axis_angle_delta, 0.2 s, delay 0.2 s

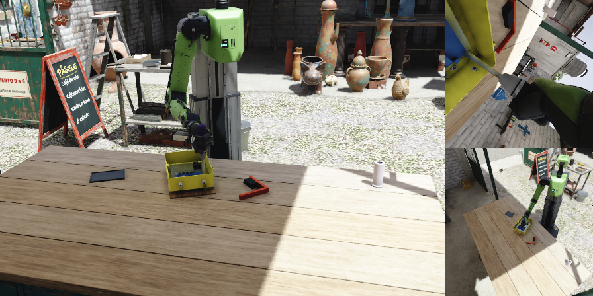R 607 -320 955, 76 -64 -9, 63 77 -9, 0, tips 37 65 101, 19 34 72, 5 33 71, -9 30 67. Base. Camera 2179 -751 1590, -88 30 -37, 33 94 -3

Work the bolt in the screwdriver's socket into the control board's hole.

position: 0.2 -0.1 -0.1; rotation: -0.51 0.85 0.13 0.3; thumb: -0.3 0.5 -0.2; index: 0.3 1.1 -1.7; middle: 0.0 1.3 -1.3; ring: -0.1 1.4 -1.4
base: 0.0 0.0 0.0
